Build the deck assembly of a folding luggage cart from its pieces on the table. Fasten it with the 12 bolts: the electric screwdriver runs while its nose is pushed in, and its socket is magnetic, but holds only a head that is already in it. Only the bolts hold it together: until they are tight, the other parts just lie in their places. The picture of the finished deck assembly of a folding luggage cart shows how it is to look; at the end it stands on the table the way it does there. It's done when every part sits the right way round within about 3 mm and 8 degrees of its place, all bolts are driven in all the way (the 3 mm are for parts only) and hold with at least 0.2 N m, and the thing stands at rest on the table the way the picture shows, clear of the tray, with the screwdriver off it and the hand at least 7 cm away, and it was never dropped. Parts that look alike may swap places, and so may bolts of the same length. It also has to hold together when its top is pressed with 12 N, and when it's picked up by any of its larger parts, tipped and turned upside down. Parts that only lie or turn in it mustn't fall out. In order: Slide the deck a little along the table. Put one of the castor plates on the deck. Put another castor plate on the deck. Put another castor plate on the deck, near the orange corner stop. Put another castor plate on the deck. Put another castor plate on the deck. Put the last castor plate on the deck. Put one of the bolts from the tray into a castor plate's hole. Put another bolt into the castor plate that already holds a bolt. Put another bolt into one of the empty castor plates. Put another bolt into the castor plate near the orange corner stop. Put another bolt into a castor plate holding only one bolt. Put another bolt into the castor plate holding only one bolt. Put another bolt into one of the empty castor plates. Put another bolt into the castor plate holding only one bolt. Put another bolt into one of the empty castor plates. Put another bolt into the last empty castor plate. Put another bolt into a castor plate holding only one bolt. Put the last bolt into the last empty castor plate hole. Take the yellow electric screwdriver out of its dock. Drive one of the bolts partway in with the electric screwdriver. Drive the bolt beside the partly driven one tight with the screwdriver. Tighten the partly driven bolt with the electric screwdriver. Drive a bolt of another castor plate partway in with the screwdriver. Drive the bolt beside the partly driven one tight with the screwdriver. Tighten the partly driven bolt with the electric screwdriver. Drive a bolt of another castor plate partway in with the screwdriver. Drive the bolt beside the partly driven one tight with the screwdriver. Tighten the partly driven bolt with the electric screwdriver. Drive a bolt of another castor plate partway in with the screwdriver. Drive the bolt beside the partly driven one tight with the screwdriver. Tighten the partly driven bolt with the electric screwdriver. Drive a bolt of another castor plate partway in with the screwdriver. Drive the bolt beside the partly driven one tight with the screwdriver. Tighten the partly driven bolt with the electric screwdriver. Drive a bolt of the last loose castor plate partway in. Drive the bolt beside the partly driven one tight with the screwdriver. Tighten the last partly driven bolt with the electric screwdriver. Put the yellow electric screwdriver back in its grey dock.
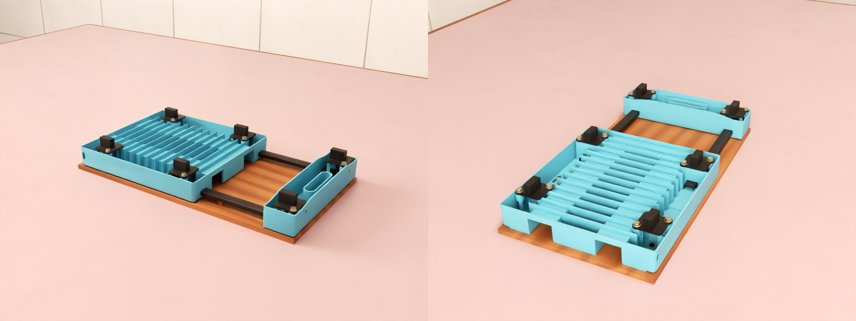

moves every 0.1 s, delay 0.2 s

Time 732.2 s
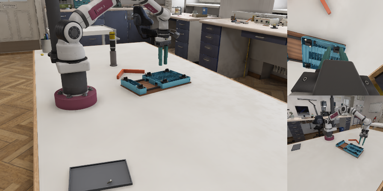C521 R526585583502600498572500570028

hold
hold
hold
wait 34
R503501498
R509502493
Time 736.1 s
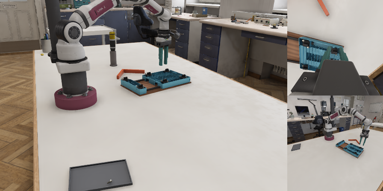C521 R527585584501600500571499570028

R511504491
R509508492
R505510495
R502511498
R500509500
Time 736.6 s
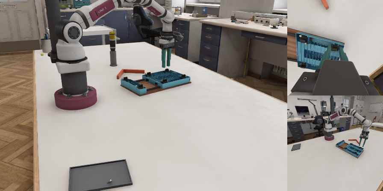C521 R531588581501600500571499570028

R500504500
hold
hold
R500500500500500500497
hold
hold
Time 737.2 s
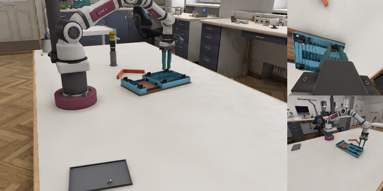C521 R531591581501600499571499570028

R500500500500500500497
hold
R500500500500500500497
hold
R500500500500500500497
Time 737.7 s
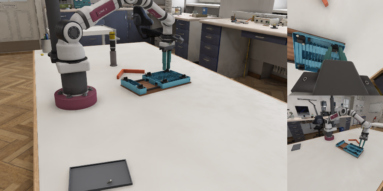C521 R531591581501600499571499570019

hold
R500500500500500500497
hold
hold
R500500500500500500497
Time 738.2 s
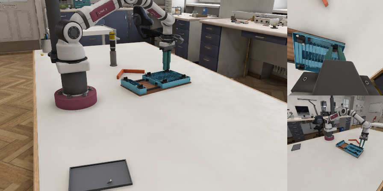C521 R531591581501600499571499570017

hold
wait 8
R500499501500501500500
R501498501500505500500
R501498501500509500500
R501499501500512500500
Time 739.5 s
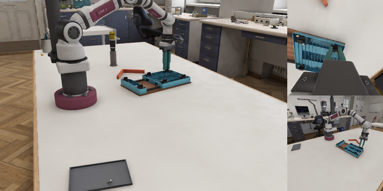C521 R531590581501600499572499569017

R501499502500512500500
hold
R500500500
hold
hold
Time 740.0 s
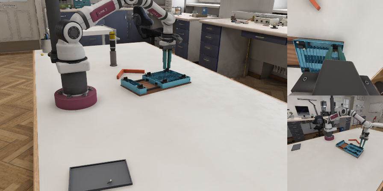C521 R531590581501600499582500557017

hold
hold
hold
hold
hold
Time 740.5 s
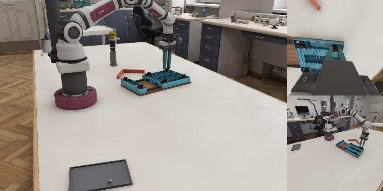C521 R531590581501600499582499557017

hold
R500501500
R499502500
R499503500
R499503500
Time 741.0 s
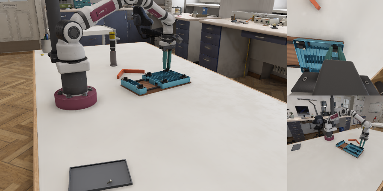C521 R531590581501600499582499557017

R500502500
R500503500
hold
hold
hold
